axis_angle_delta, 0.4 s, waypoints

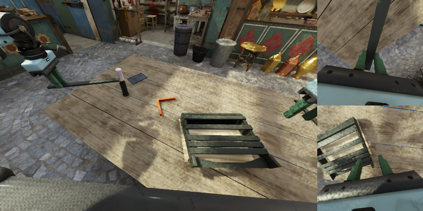R 433 -439 257, 0 0 -100, -9 -100 0, 46. L 551 476 246, 0 0 -100, -97 -25 0, 23. Base. Head 4 49. Camera 195 8 540, 66 5 -75, 7 -100 0

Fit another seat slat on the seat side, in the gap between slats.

right position: 0.0 -0.2 -0.1; rotation: 0.98 -0.20 -0.07 0.1
left position: 0.0 -0.2 0.1; rotation: -0.75 -0.50 -0.43 0.1; gripper: 0.0
base: -0.2 -2.2 0.0
